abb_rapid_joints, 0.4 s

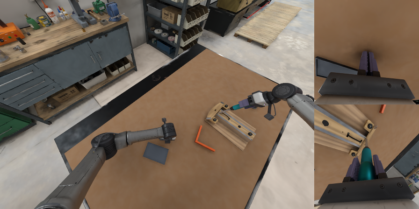R joints 66 70 -74 75 107 -72 0, 537 -513 224, 15 39 -91, -3 92 39, 34. L joints 45 7 -84 88 -135 88 79, 390 -63 17, 0 0 -100, 0 -100 0, 3. Torso joints 391. Base. Head 0 60. Camera 227 0 764, 50 0 -87, 0 -100 0
T_ROB_R: MoveAbsJ [65.8,69.7,-73.6,74.9,107.1,-72.1,-0.5], vmax, fine, tool0;
T_ROB_R: g_MoveTo 34.0;
T_ROB_L: MoveAbsJ [45.0,7.2,-84.2,87.9,-134.7,87.8,79.2], vmax, fine, tool0;
T_ROB_L: g_MoveTo 2.7;
Set_torso [391.3];
Set_base [0.0,0.0,0.0];
Set_head [0.1,59.9];

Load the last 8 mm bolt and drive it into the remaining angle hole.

T_ROB_R: MoveAbsJ [65.9,69.7,-73.5,74.8,107.2,-72.2,-0.5], vmax, fine, tool0;
T_ROB_R: g_MoveTo 0.0;
T_ROB_L: g_MoveTo 14.8;
